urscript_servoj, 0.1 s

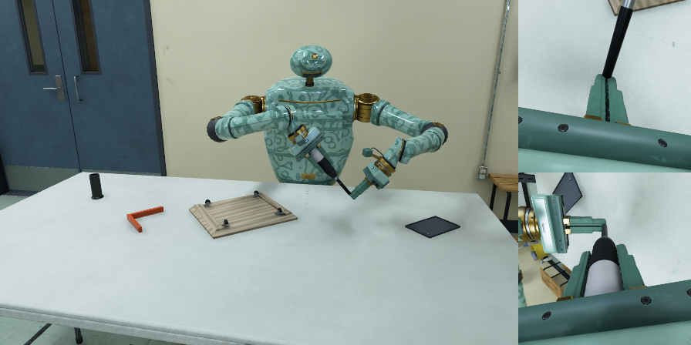R joints 98 22 -73 89 -103 81 25, 558 40 198, 1 65 -76, 27 -74 -62, 31. L joints 85 48 -74 93 -90 75 -76, 559 139 96, 1 -68 -73, -100 -1 0, 2. Torso joints 202. Base. Camera 1825 -62 578, -95 -9 -30, -9 100 -2
servoj([1.7033, 0.3908, -1.2684, 1.5485, -1.8004, 1.4061, 0.4383]) # right
rq_move(183) # right
servoj([1.4776, 0.8450, -1.2914, 1.6311, -1.5697, 1.3045, -1.3196]) # left
rq_move(251) # left
set_torso([0.202])
set_base([0.000, 0.000, 0.0000])

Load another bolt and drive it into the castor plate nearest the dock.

servoj([1.6975, 0.3876, -1.2687, 1.5477, -1.7996, 1.4015, 0.4392]) # right
rq_move(253) # right
servoj([1.4758, 0.8438, -1.2861, 1.6344, -1.5640, 1.2990, -1.3164]) # left
rq_move(255) # left
